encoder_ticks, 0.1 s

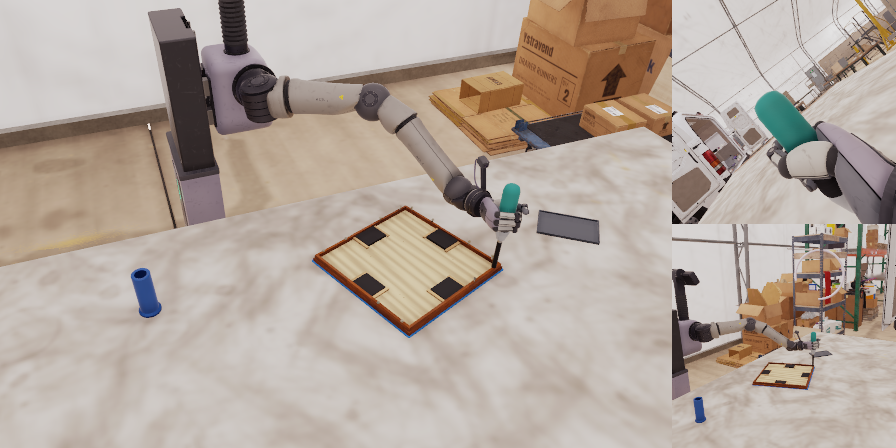R joints 100 30 -41 54 66 44 70, 489 -725 175, 72 -69 9, -69 -72 9, 0, tips 30 49 89, 16 28 65, 4 26 63, -7 23 60. Torso joints 650. Base. Camera -233 -1495 914, 28 74 -61, 94 -35 0
3187,2388,1579,2662,2800,2547,2849,0,30,49,89,16,28,65,4,26,63,-7,23,60,650,0,0,2048

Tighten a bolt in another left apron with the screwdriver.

3175,2393,1587,2650,2808,2552,2847,0,29,60,82,16,36,42,4,39,47,-8,35,43,650,0,0,2048
